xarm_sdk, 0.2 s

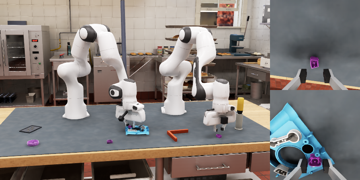R 386 -17 28, 2 2 -100, -67 -74 -3, 31. L 591 471 49, 0 1 -100, -22 97 1, 34. Camera 2123 -259 612, -97 15 -20, 15 99 0
right.set_servo_cartesian([386.2, -17.2, 27.8, -178.5, 0.2, -42.1])
right.set_gripper_position(326)
left.set_servo_cartesian([591.4, 470.8, 49.4, 179.7, 0.1, -167.1])
left.set_gripper_position(365)

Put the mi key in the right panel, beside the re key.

right.set_servo_cartesian([386.2, -17.1, 28.8, -178.5, 0.2, -42.1])
right.set_gripper_position(421)
left.set_servo_cartesian([591.4, 470.6, 31.5, 179.9, 0.0, -167.1])
